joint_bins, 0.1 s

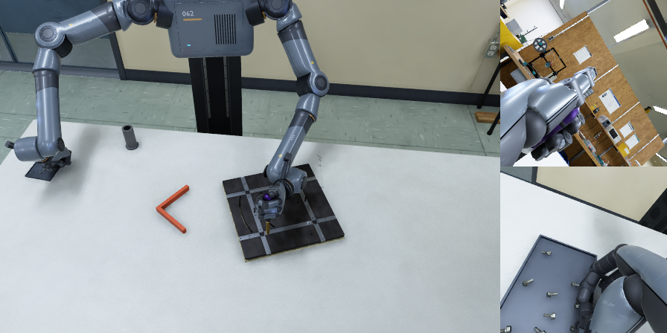R joints 29 80 -61 79 97 -90 -145, 347 -570 2, -3 -23 -97, -88 47 -9, 0, tips 17 39 107, 24 50 109, 6 44 69, -13 41 61. L joints 29 30 -48 67 37 37 96, 692 88 183, 25 -94 23, -93 -30 -20, 0, tips 70 -93 79, 25 -47 84, 6 -37 74, -13 -38 73. Torso joints 658. Base. Camera 1411 43 1087, -69 5 -73, 7 100 0

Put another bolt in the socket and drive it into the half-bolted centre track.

128 128 128 128 128 128 128 0 128 128 128 128 128 128 128 128 128 128 128 128 128 128 128 128 128 128 128 0 128 128 128 128 128 128 128 128 128 128 128 128 128 128 128 128
